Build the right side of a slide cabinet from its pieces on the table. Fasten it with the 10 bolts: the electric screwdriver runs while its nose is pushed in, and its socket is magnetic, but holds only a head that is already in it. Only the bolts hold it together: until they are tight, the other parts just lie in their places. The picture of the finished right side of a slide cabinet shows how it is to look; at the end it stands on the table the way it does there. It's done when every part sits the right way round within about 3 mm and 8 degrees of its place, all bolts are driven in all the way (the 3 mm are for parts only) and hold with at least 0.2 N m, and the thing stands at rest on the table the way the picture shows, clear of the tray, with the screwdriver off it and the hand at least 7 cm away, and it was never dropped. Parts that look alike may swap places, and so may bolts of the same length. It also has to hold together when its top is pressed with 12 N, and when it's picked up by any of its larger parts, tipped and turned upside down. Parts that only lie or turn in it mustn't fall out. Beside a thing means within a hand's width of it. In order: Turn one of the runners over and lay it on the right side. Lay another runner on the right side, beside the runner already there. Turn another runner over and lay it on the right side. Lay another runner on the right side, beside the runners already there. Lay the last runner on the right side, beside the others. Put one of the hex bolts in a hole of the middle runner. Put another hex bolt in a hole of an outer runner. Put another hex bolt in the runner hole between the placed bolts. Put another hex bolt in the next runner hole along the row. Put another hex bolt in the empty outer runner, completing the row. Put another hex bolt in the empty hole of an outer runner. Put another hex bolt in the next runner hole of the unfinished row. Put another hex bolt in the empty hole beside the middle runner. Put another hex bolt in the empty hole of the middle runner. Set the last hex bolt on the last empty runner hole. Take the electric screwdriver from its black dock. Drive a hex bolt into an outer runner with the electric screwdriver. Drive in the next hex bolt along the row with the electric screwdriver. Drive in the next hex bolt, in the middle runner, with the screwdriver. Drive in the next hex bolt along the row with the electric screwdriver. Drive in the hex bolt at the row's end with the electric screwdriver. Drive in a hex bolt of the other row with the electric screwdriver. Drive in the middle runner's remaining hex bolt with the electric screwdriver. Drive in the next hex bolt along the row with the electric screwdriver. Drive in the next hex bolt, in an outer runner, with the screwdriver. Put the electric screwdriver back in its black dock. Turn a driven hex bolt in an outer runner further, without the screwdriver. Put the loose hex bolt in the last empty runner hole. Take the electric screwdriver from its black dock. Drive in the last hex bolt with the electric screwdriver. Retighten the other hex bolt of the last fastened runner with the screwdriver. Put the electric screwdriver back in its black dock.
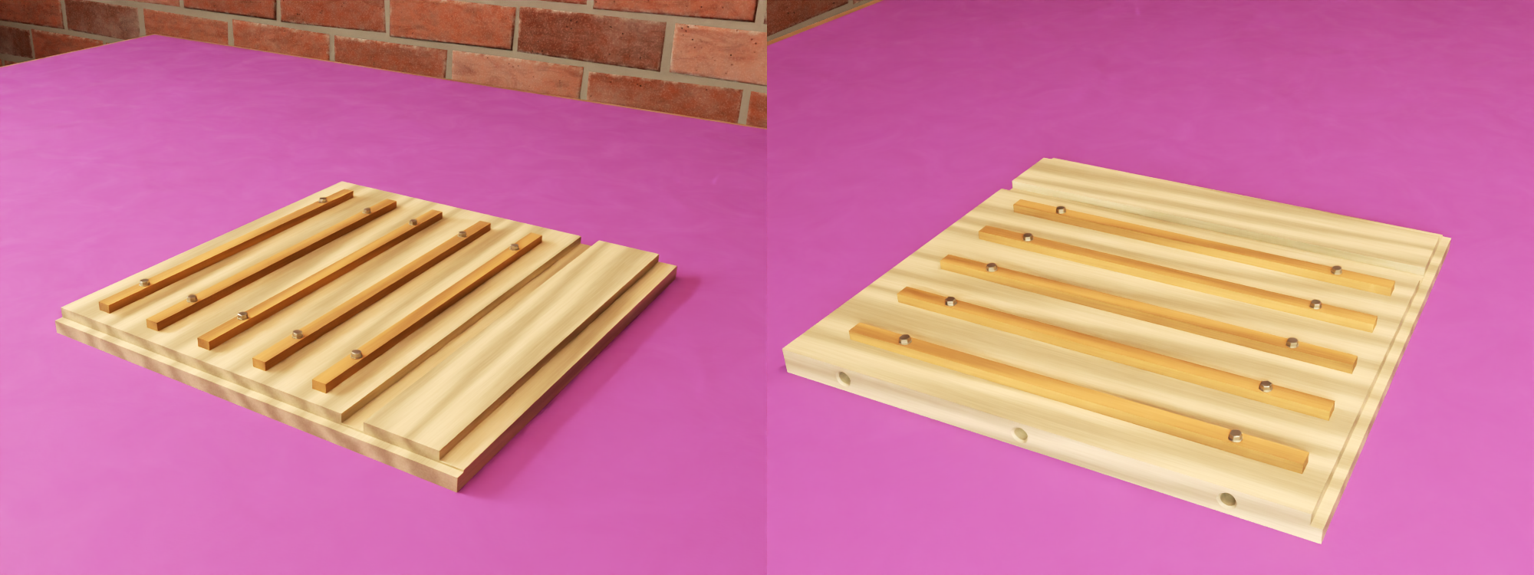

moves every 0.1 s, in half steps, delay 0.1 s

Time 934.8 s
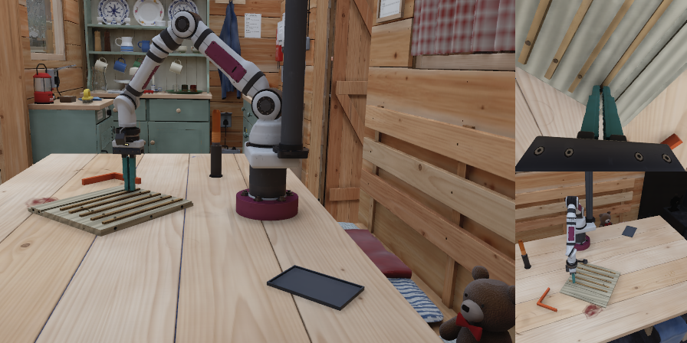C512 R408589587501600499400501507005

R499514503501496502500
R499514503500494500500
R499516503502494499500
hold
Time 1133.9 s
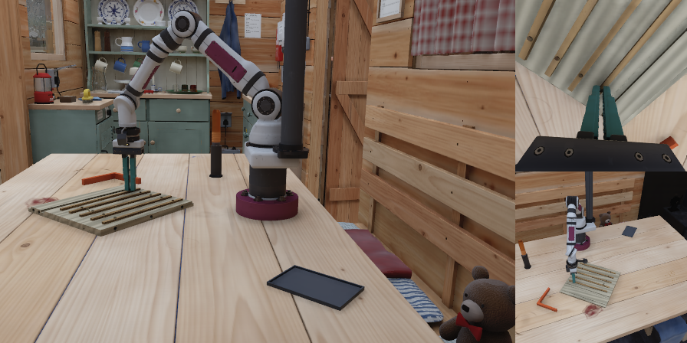C512 R408589587501600499400501501005

R498518501501496502500
hold
R500518500500496500500
R500518500500496500500
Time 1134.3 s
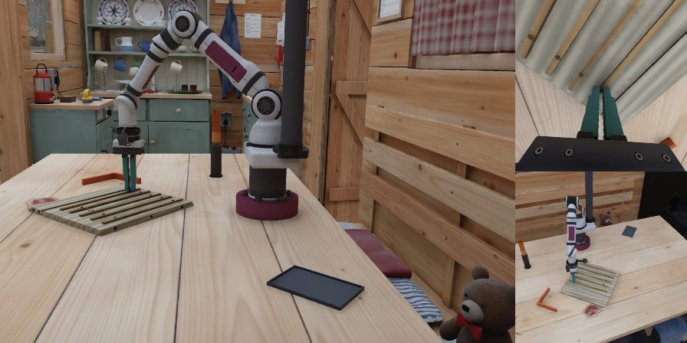C512 R408589587500600499400500500005

R500518500500496500500
R500518500500496500500
R500518500500496500500
R500518500500496500500
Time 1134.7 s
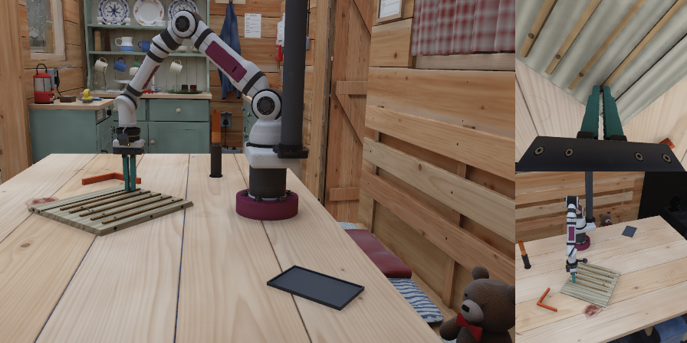C512 R408589587500600499400500498005

R500518500500496500500
R500518500500496500500
R500518500500496500500
R500518500500496500500
